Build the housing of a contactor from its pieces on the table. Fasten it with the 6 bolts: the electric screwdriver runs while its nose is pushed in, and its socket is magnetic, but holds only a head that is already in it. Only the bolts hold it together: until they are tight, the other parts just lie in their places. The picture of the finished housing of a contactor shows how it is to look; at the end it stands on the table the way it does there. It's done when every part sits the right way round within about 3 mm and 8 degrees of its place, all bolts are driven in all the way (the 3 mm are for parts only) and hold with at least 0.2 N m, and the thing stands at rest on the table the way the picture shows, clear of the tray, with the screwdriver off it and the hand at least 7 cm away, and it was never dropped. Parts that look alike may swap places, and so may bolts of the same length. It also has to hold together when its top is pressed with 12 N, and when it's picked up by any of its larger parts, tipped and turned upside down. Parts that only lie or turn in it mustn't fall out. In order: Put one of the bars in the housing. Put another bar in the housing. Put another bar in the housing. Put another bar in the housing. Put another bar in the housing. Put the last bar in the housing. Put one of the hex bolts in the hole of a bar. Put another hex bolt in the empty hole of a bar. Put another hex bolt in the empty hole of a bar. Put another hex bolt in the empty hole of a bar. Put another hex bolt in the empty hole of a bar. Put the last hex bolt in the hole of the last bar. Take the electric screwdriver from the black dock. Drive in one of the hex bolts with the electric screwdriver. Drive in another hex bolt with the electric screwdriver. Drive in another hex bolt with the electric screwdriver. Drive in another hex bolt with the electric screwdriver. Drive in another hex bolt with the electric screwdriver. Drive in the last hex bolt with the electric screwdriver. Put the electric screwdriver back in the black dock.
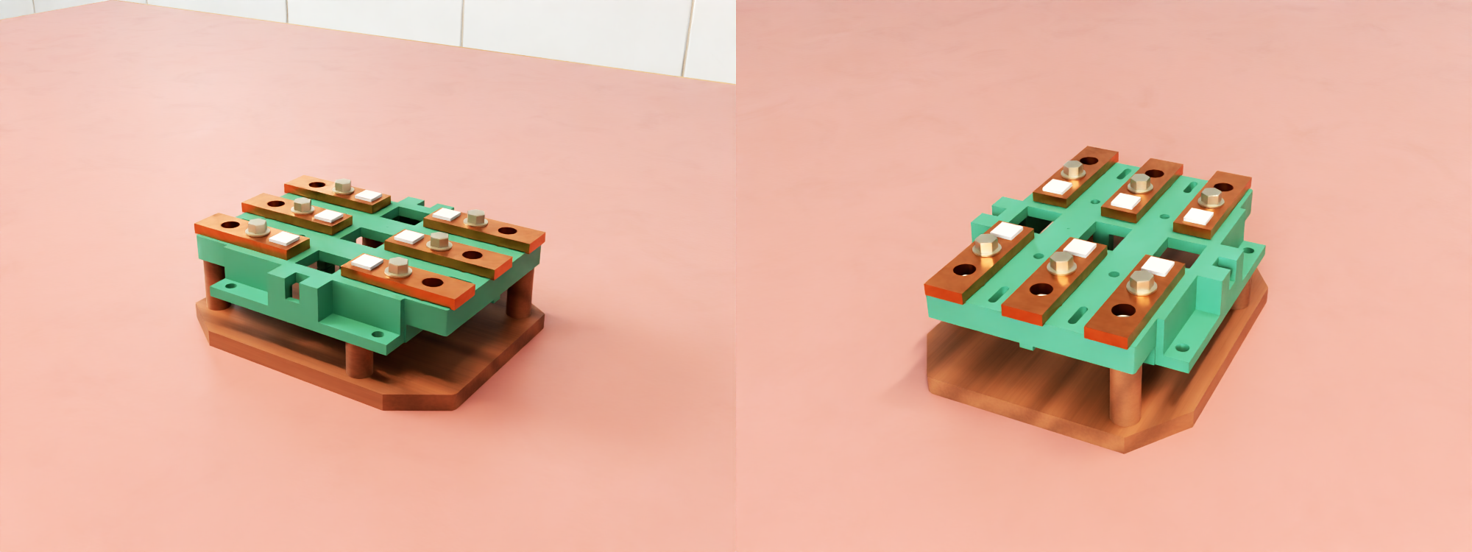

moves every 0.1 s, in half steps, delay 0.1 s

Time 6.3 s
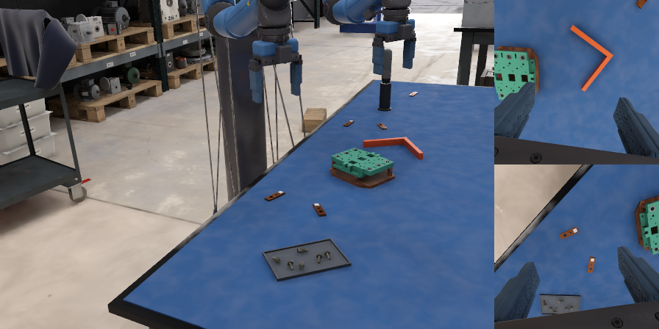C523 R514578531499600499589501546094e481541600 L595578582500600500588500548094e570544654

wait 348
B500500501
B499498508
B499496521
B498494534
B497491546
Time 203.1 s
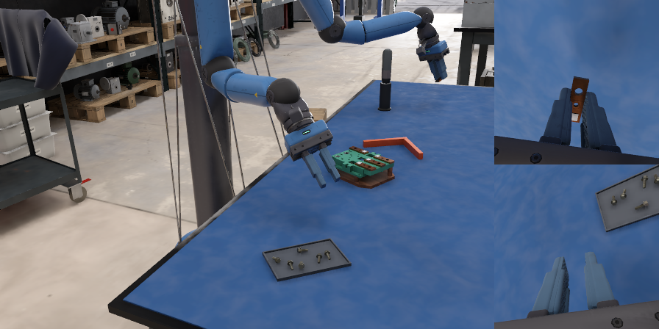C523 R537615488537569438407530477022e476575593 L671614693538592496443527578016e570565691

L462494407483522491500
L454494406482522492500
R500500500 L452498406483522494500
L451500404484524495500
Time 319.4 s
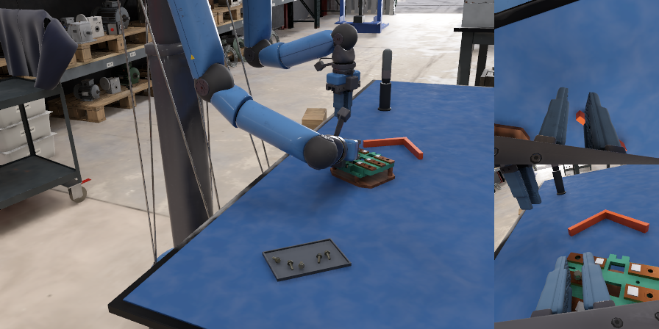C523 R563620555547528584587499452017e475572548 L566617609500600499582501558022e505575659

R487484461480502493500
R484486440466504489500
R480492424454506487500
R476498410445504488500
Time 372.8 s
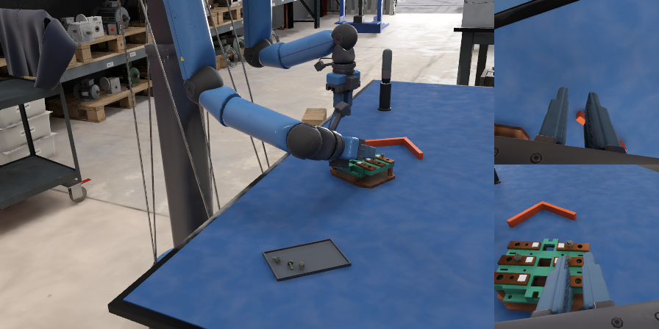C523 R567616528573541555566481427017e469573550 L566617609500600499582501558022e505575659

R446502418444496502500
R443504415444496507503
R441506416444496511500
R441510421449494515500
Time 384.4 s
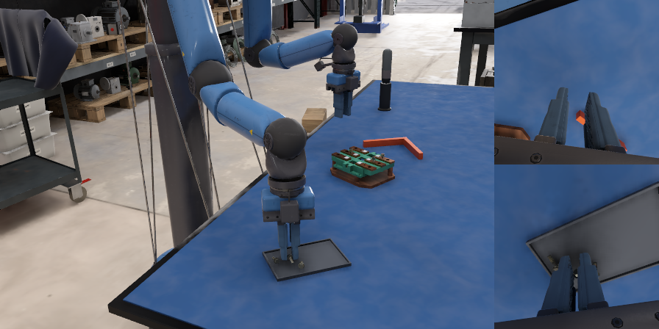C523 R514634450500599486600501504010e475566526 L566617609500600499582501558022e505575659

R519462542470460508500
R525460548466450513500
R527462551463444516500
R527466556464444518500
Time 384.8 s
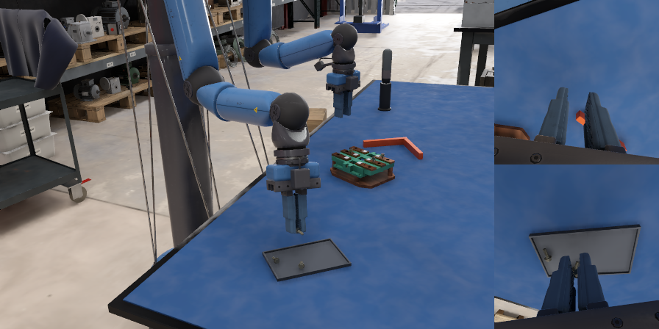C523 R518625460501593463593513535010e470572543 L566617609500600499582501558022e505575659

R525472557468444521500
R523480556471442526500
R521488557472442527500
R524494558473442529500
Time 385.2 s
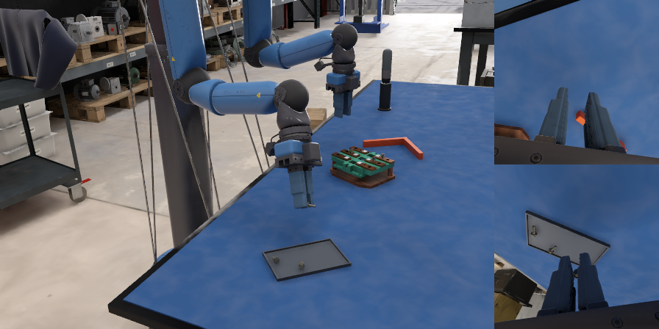C523 R523620473506582443566539564010e461575557 L566617609500600499582501558022e505575659

R527498560474442531500
R527498560475444533500
R526496561473444534500
R526494561472442532500
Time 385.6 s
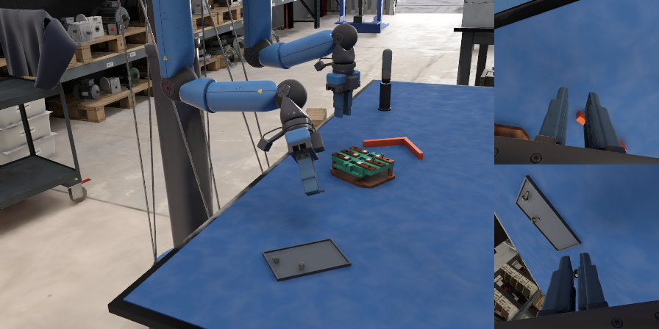C523 R529619487515572432522565573010e452575564 L566617609500600499582501558022e505575659

R528494562470442533500
R529494564468442532500
R529496564468442532500
R528496565468442532500
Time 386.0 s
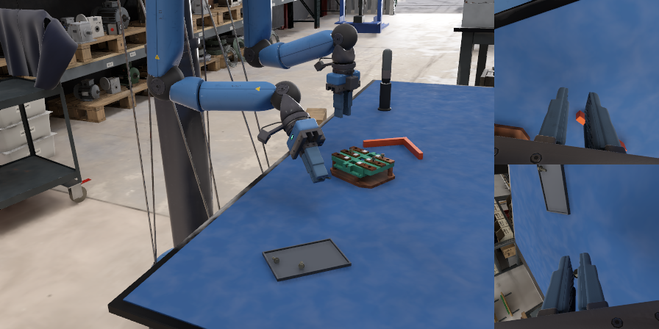C523 R535618501529560426473580554010e443574566 L566617609500600499582501558022e505575659

R528494565465444531500
R529496564464444530500
R530498566461444529500
R534498568460446527500
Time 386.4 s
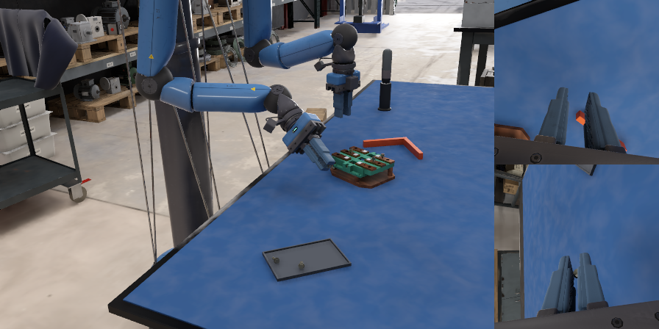C523 R541617515548549428438577512010e436572563 L566617609500600499582501558022e505575659

R535498570460448527500
R533498571458448526500
R529498571454448524500
R526500570453450522500
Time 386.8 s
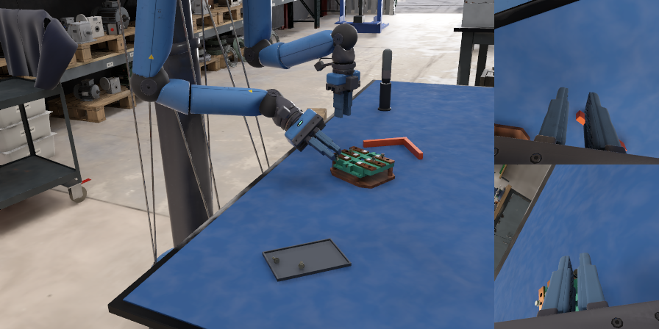C523 R549616532569537438429554455010e433572558 L566617609500600499582501558022e505575659

R524504567456454520500
R524506558462460517500
R522506547467468512500
R517508534477478508500
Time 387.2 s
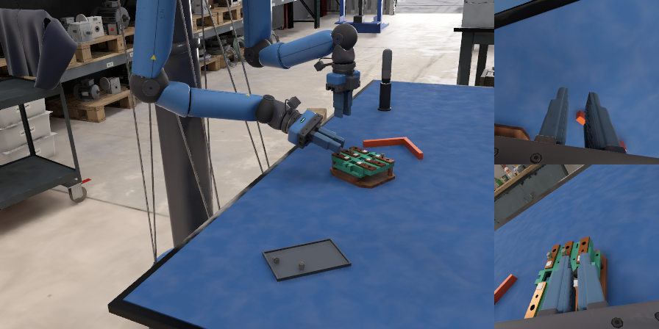C523 R554617544580531449441529424010e434572555 L566617609500600499582501558022e505575659

R512510521487486505500
R505508509494494501500
R501506502498498501500
hold
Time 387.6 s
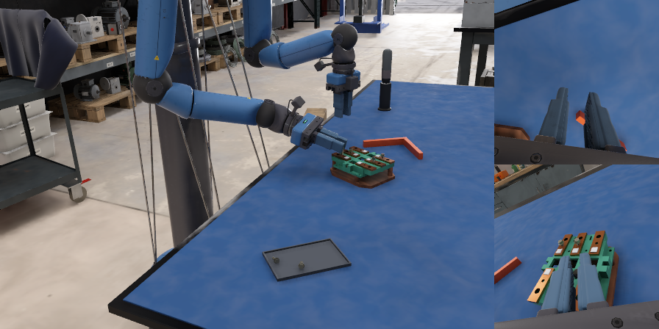C523 R556619548584529454448520417010e436572555 L566617609500600499582501558022e505575659

R499502498
hold
hold
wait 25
R501502502
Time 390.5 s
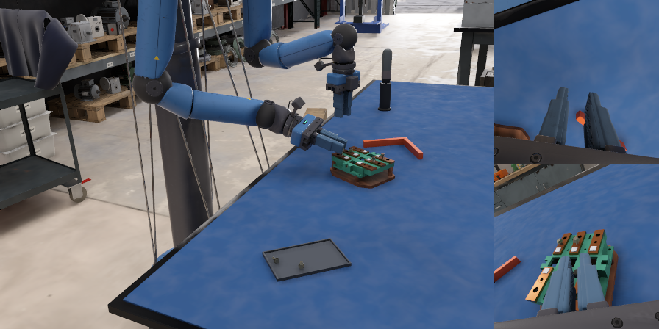C523 R556619548584529454448520417010e436572555 L566617609500600499582501558022e505575659

R502504503501500497500
R502504503
R502504503
hold
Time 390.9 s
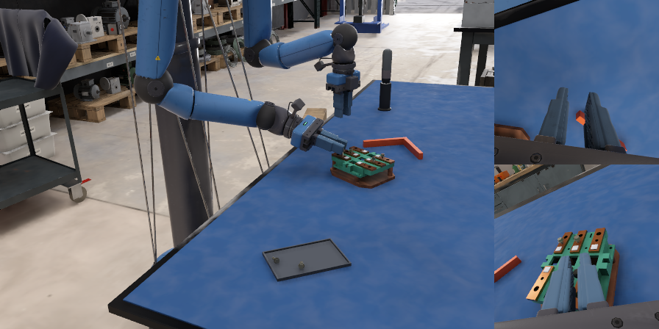C523 R556620548584528454448521417010e437572555 L566617609500600499582501558022e505575659

R499500503
R498500501
R497502499
hold
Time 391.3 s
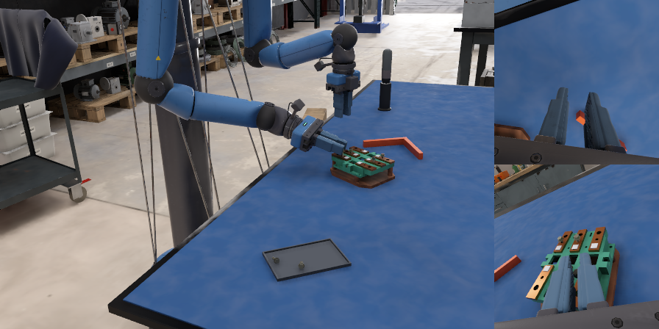C523 R556620548584528454448521417010e437572555 L566617609500600499582501558022e505575659

R502500499
hold
R500502500
R500508500
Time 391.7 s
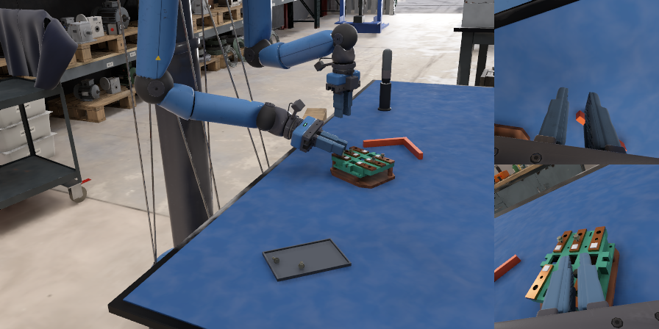C523 R556621548584528454448521417010e437572555 L566617609500600499582501558022e505575659

R500512500
R498508501
hold
hold
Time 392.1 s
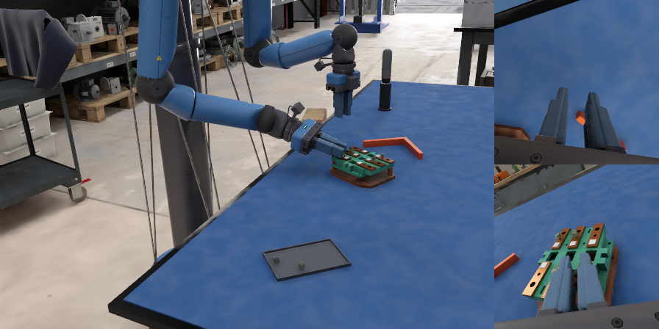C523 R556622548584528454448521417010e437573555 L566617609500600499582501558022e505575659

hold
hold
hold
hold
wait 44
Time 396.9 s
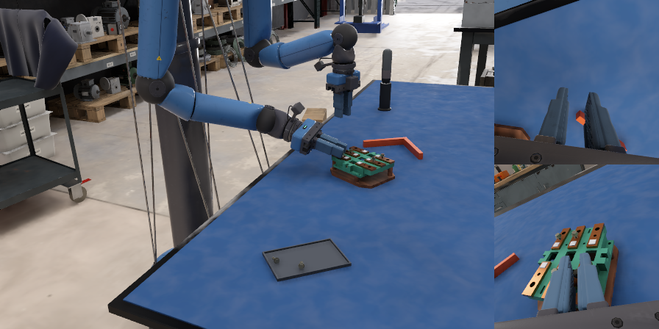C523 R556622548584528454448521417010e437573555 L566617609500600499582501558022e505575659

hold
hold
hold
hold
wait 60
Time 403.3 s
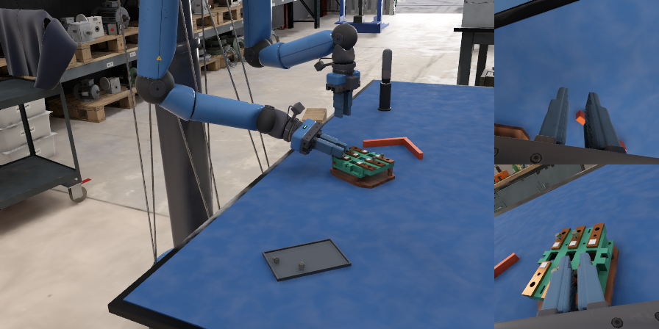C523 R556622548584528454448521417010e437573555 L566617609500600499582501558022e505575659

hold
hold
hold
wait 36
R500500500501500502514
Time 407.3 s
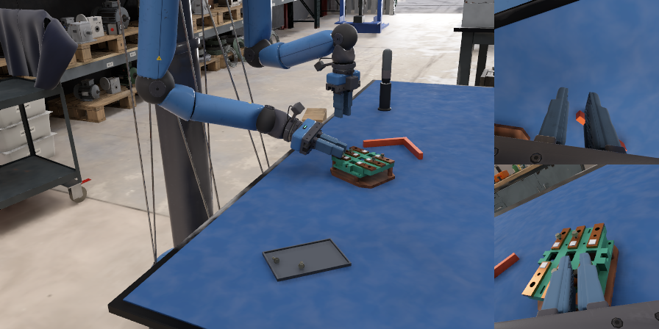C523 R556622548584528454448521417010e437573555 L566617609500600499582501558022e505575659

R500500500501500502508
hold
hold
hold
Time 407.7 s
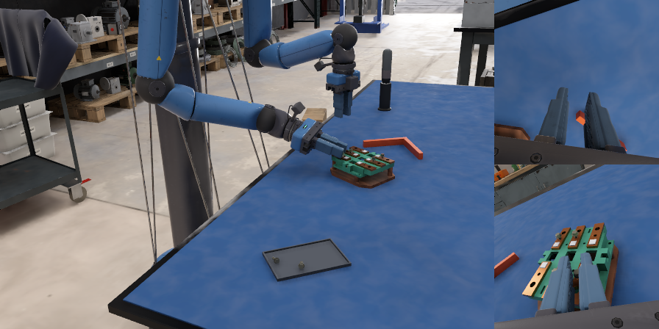C523 R556622549584529454448521417018e437573555 L566617609500600499582501558022e505575659

hold
hold
R500498500
R497492499
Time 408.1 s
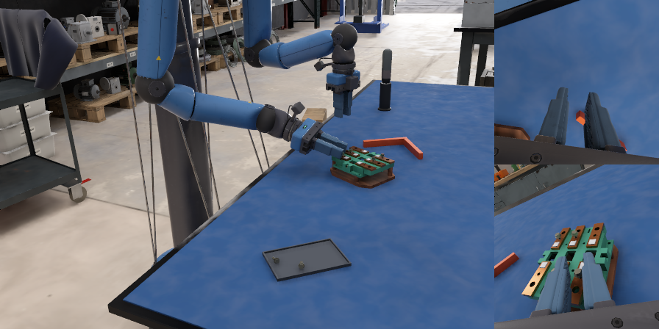C523 R556622548584529454448521417018e437572555 L566617609500600499582501558022e505575659

R497484499500502500500
R493480495500504500500
R488480484501508502500
R482482464503514505500
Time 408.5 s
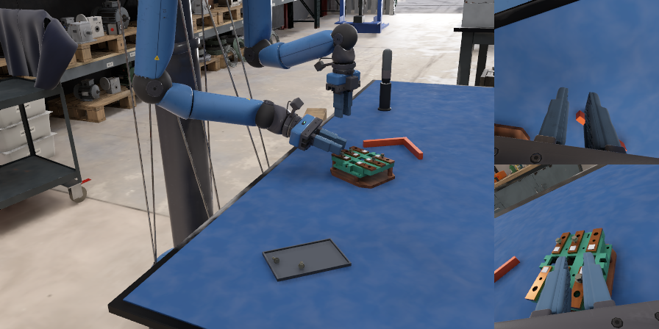C523 R554619547583529452446521419018e436572555 L566617609500600499582501558022e505575659

R475486440505522509500
R469490421507530512500
R464496408509536516500
R460500401512540516500
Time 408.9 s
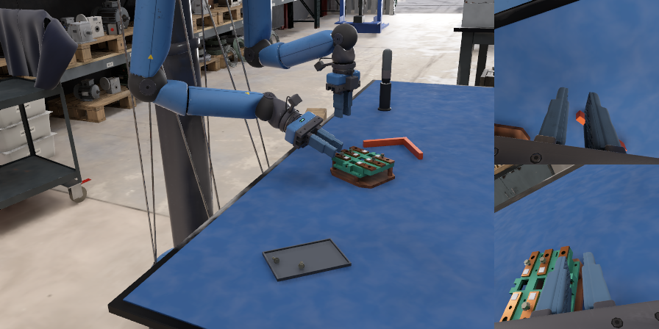C523 R547616530567540437427519434018e432571558 L566617609500600499582501558022e505575659

R459500399513542515500
R461500400516540516500
R463502403520538514500
R464502405521538513500
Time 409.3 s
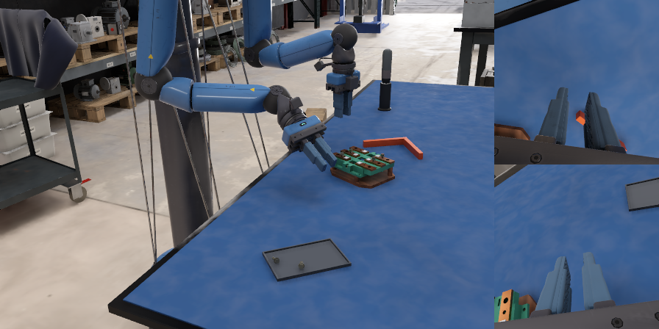C523 R538617509541555427409516461018e437573564 L566617609500600499582501558022e505575659

R467502406521534513500
R469500405522532510500
R468500403526530508500
R470502402527526507500
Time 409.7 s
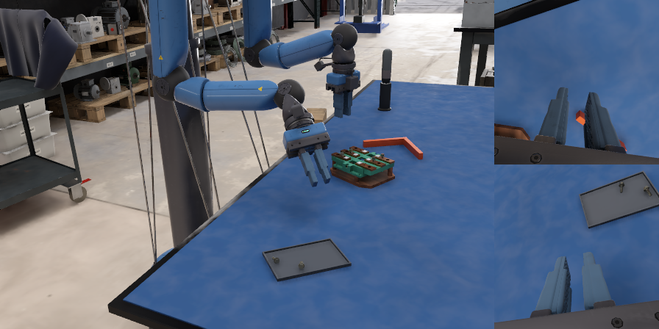C523 R532617490521568430402513484018e447574565 L566617609500600499582501558022e505575659

R471506404528520505500
R472508406528516505500
R476512410530514504500
R480518412534512504500
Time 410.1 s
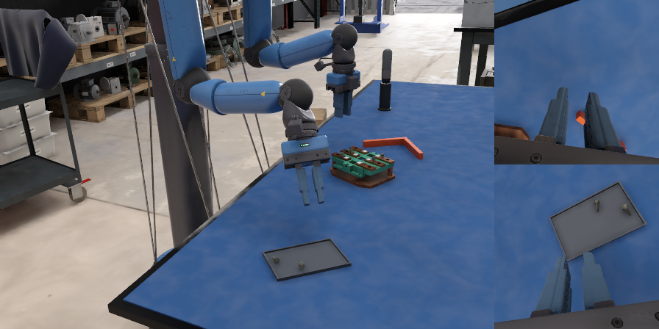C523 R526619469509583445401511501018e461575557 L566617609500600499582501558022e505575659

R478526416537508504500
R475532420541504504500
R476536429544500505500
R477536439544500505500
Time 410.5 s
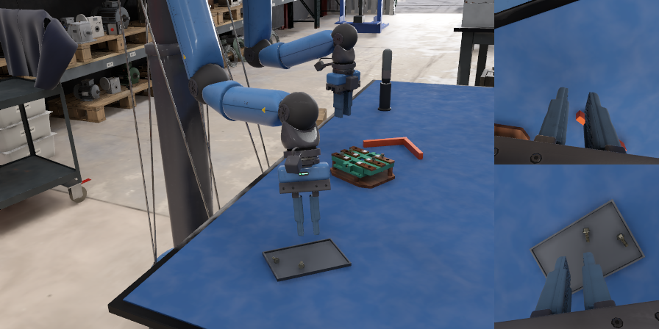C523 R521626451504596472401506509018e474570537 L566617609500600499582501558022e505575659

R483532454537500504500
R487524468530500504500
R491516484518500504500
R495510496507500501500
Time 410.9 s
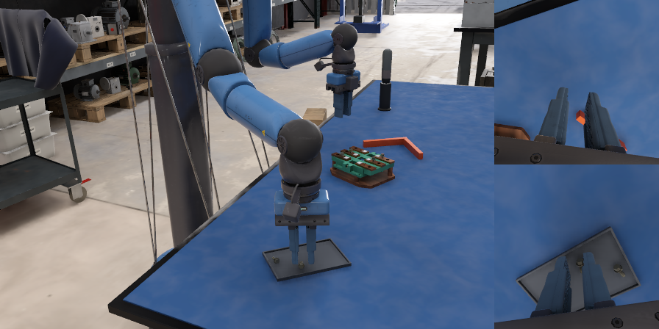C523 R517632442501600498400501509018e481557514 L566617609500600499582501558022e505575659

R497506502503500501500
hold
hold
hold
hold
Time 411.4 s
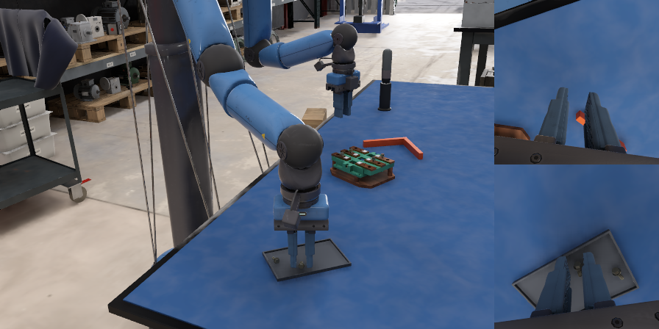C523 R516634442500600501400500509018e483555510 L566617609500600499582501558022e505575659

hold
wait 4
R500504500
R499510498
R499510498
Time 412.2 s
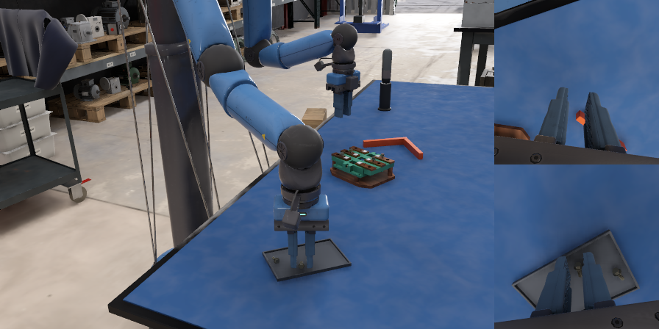C523 R516634442500600501400500509018e483554510 L566617609500600499582501558022e505575659

R499508498
R500508500
R500504500499500498482
hold
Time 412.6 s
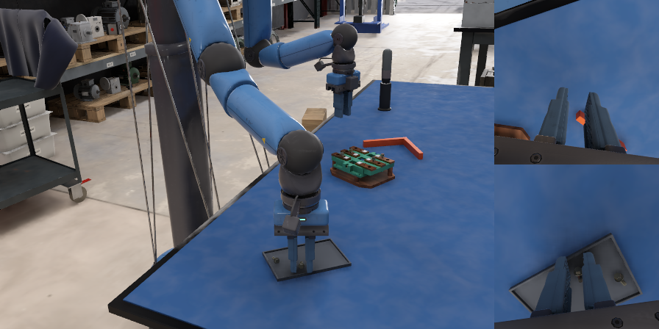C523 R516636441500600501400500509018e483554509 L566617609500600499582501558022e505575659

R498502501
hold
hold
hold
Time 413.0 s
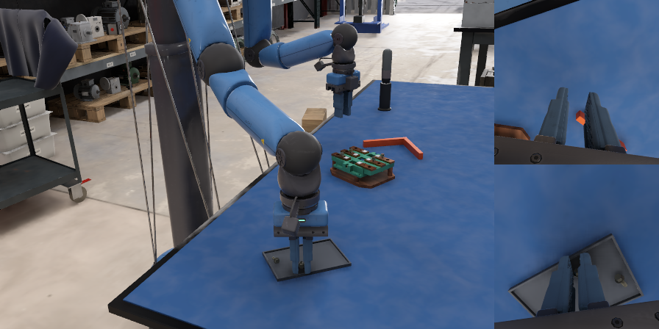C523 R516637441501600500400501509011e483554509 L566617609500600499582501558022e505575659

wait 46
R500496500
R501492502498500501500
R504484507490500499500
R509476511480500497500
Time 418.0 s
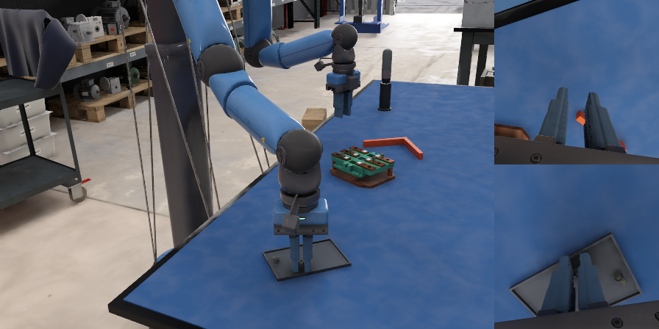C523 R517635442501600499400501509010e483554510 L566617609500600499582501558022e505575659

R513470523471498498500
R519462533461496497500
R526458545454496496500
R529458555450496496500
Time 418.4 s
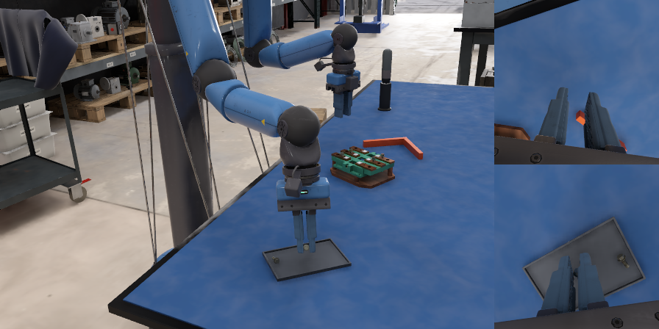C523 R521627449504595470400506506010e475568533 L566617609500600499582501558022e505575659

R534460564451492495500
R538466571455488498500
R540474574458486499500
R544480576460482498500
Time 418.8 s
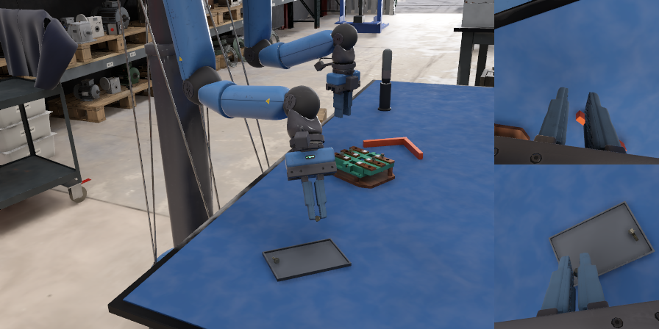C523 R529619464509579439400508496010e465574553 L566617609500600499582501558022e505575659

R548486581461476497500
R548490585463472496500
R550494589467468494500
R551496590468466493500
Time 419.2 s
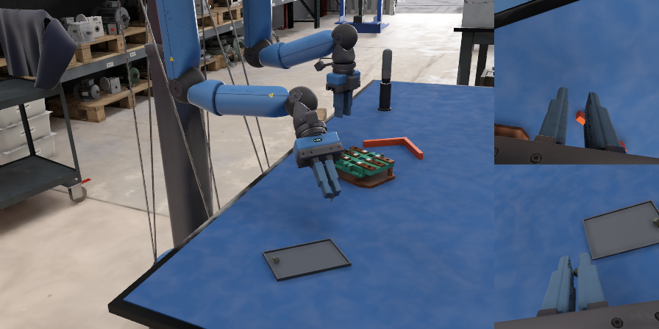C523 R539616482525559423404507474010e454575562 L566617609500600499582501558022e505575659

R551498593470462492500
R553498597472460491500
R552496595475458489500
R552492592477456488500
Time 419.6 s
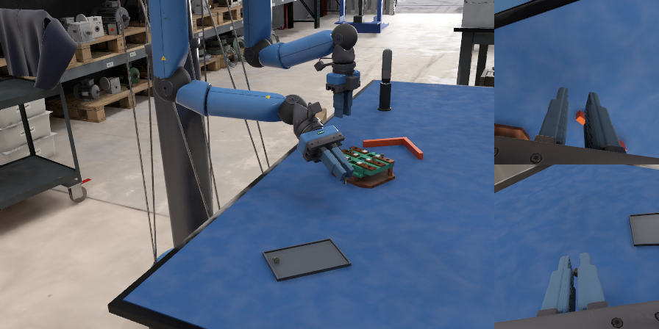C523 R551615503551539424416504446010e445574563 L566617609500600499582501558022e505575659

R552494595480454489500
R550496600482454489500
R543504593486458492500
R539510581490464494500
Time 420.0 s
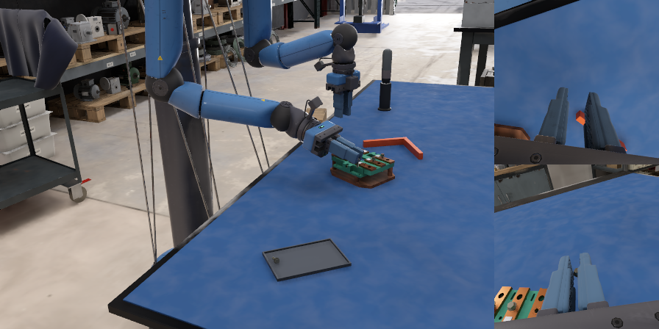C523 R561615523576525440438501421010e442574562 L566617609500600499582501558022e505575659

R530512561493472495500
R522514538495480496500
R511512519499488498500
R504508507
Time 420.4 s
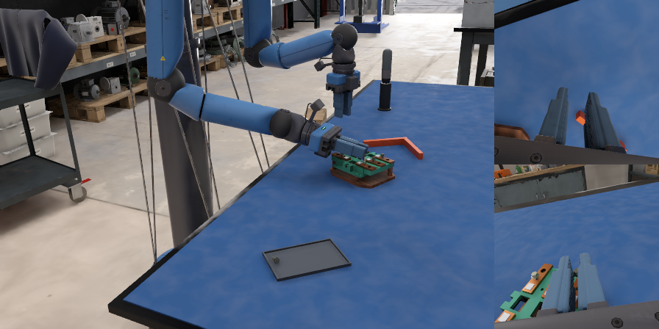C523 R566617533585521452451499413010e444574561 L566617609500600499582501558022e505575659

hold
R501502502
hold
R500500500
